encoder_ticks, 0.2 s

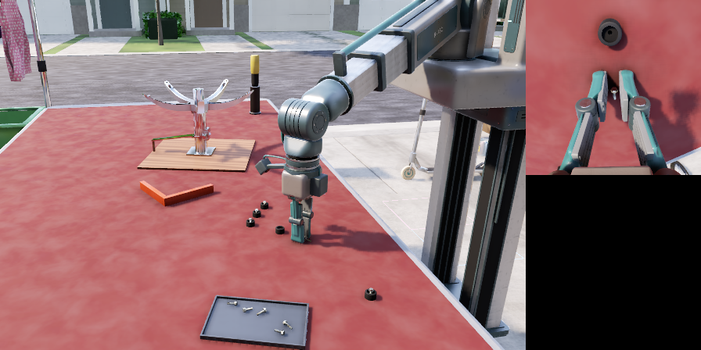R joints -37 74 95 95 1 -74 -96, 546 378 15, -1 2 -100, -73 -68 -1, 12. Torso joints 694. Base. Camera 783 1169 456, -19 -91 -36, -98 20 0
1627,2887,95,95,2060,1210,951,12,694,0,0,2048

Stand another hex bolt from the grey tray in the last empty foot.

1627,2886,95,95,2061,1211,951,0,694,0,0,2048
